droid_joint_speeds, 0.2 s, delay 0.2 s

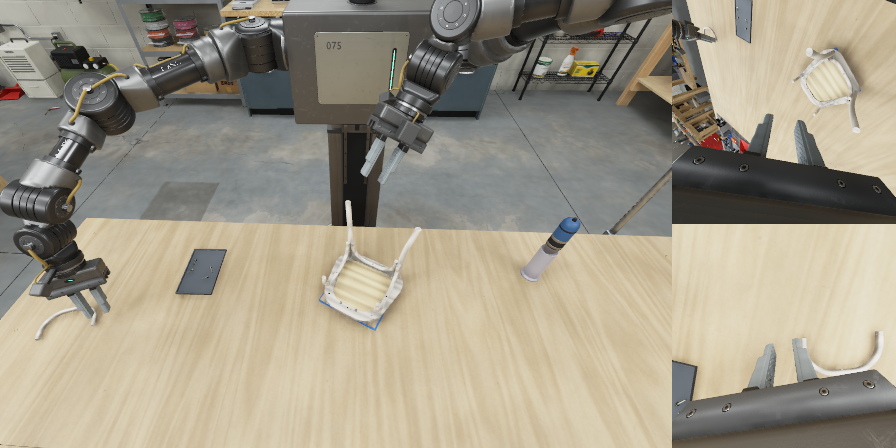R joints 83 55 -116 50 -44 22 -111, 600 -613 51, 31 11 -95, 44 -90 4, 24. L joints 120 21 -97 139 -59 -13 -139, 427 31 334, 40 -44 -80, -7 86 -51, 31. Torso joints 727. Base. Camera 910 -15 713, -67 -5 -74, -5 100 -2

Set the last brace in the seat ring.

[-0.04, -0.11, -0.08, -0.28, 0.00, 0.22, 0.01, 0.78, 0.00, -0.01, 0.00, -0.02, 0.00, 0.00, -0.01, 0.72, 0.000, 0.000, 0.000, 0.00]
